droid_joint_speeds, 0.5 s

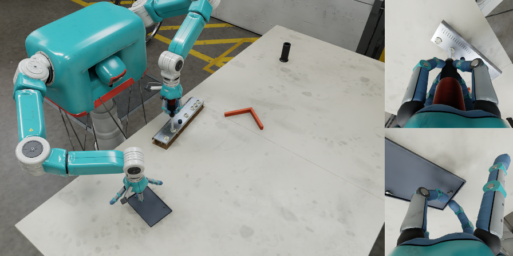R joints 63 51 -67 88 -96 84 72, 474 -248 23, -13 6 -99, -90 40 14, 5, tips 0 -9 111, 92 0 112, 0 9 111, -92 0 112. L joints 116 39 -105 112 -70 57 -95, 377 62 161, 1 -4 -100, -100 1 -1, 22, tips 0 19 121, 18 0 122, 0 -17 121, -18 0 121. Torso joints 395. Base. Camera 1098 -713 1091, -45 56 -70, 78 63 0

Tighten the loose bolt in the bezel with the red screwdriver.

[0.00, 0.00, 0.00, 0.00, 0.00, 0.00, 0.00, 0.96, 0.000, 0.000, 0.000, 0.000, 0.000, 0.000, 0.000, 0.000, 0.000, 0.000, 0.000, 0.000, 0.00, 0.00, 0.00, 0.00, 0.00, 0.00, 0.00, 0.94, 0.000, 0.000, 0.000, 0.000, 0.000, 0.000, 0.000, 0.000, 0.000, 0.000, 0.000, 0.000, 0.000, 0.000, 0.000, 0.000]
